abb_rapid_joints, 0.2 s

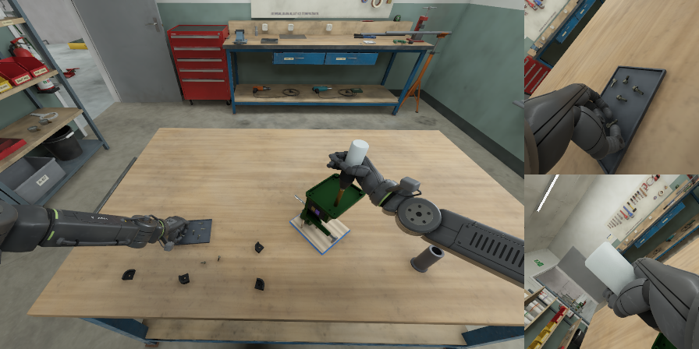R joints 37 72 -55 123 123 17 32, 520 -170 352, 34 94 1, 94 -34 8, 0, tips 15 44 98, 17 47 105, 4 36 100, -10 42 103, -24 56 92. L joints 85 49 -139 89 3 -13 101, 513 287 3, 0 0 -100, -93 36 0, 5, tips 15 -27 91, 15 -52 91, 5 -36 62, -8 -34 55, -18 -33 50. Torso joints 758. Base. Camera 135 1 673, 72 0 -69, 0 -100 0
T_ROB_R: MoveAbsJ [36.6,72.4,-55.4,122.9,123.4,16.9,32.2], vmax, fine, tool0;
T_ROB_R: g_MoveTo 0.0;
T_ROB_R: Set_thumb [14.5,44.4,98.1];
T_ROB_R: Set_index [17.4,46.7,105.0];
T_ROB_R: Set_middle [4.1,36.0,100.2];
T_ROB_R: Set_ring [-10.4,41.9,103.3];
T_ROB_R: Set_little [-24.1,55.6,92.1];
T_ROB_L: MoveAbsJ [84.5,49.3,-139.4,88.9,2.9,-13.5,100.8], vmax, fine, tool0;
T_ROB_L: g_MoveTo 5.0;
T_ROB_L: Set_thumb [14.7,-26.7,90.9];
T_ROB_L: Set_index [14.8,-52.5,91.5];
T_ROB_L: Set_middle [5.4,-36.1,62.4];
T_ROB_L: Set_ring [-8.3,-34.1,55.3];
T_ROB_L: Set_little [-18.2,-33.3,49.7];
Set_torso [758.3];
Set_base [0.0,0.0,0.0];

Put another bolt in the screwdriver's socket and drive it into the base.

T_ROB_R: MoveAbsJ [36.1,72.2,-55.1,122.8,122.8,17.0,32.9], vmax, fine, tool0;
T_ROB_R: Set_thumb [21.4,71.2,76.3];
T_ROB_R: Set_index [16.4,19.0,88.2];
T_ROB_R: Set_middle [4.2,36.0,99.7];
T_ROB_R: Set_ring [-10.2,40.8,103.0];
T_ROB_R: Set_little [-23.9,54.7,92.1];
T_ROB_L: MoveAbsJ [84.1,49.3,-139.0,88.6,2.8,-13.4,100.7], vmax, fine, tool0;
T_ROB_L: g_MoveTo 5.3;
T_ROB_L: Set_thumb [14.6,-26.8,90.9];
T_ROB_L: Set_index [14.9,-52.7,92.1];
T_ROB_L: Set_middle [5.4,-36.3,62.2];
T_ROB_L: Set_ring [-8.3,-34.2,55.3];
T_ROB_L: Set_little [-18.1,-33.3,49.8];
